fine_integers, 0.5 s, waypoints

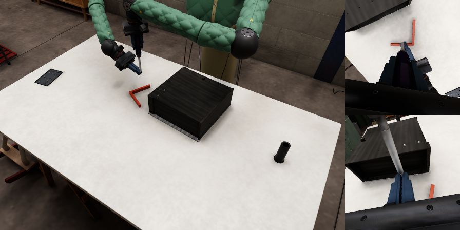R 659 -135 920, 1 91 -41, 100 -1 0, 1. L 659 -124 1080, 0 0 -100, 76 -65 0, 27. Base. Camera 1524 628 1758, -59 -38 -71, -54 84 0
65923,-13489,92018,-15211,-15026,-9853,125,65926,-12412,108038,-28447,-13215,-7,2733,0,0,0

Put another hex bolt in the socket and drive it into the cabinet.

65942,-13520,92115,-15186,-15011,-9866,48,65930,-12421,108055,-30633,-6966,-46,1752,1,5,5
